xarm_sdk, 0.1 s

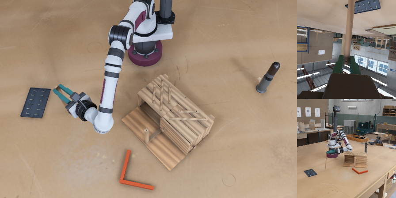R 310 -349 226, -73 -66 -19, 67 -74 0, 16. Camera 879 -82 1090, -49 5 -87, 13 99 -1
arm.set_servo_cartesian([309.5, -348.6, 225.9, 178.7, 79.2, 40.6])
arm.set_gripper_position(167)

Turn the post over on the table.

arm.set_servo_cartesian([306.5, -353.6, 217.2, 178.0, 87.7, 43.4])
arm.set_gripper_position(135)
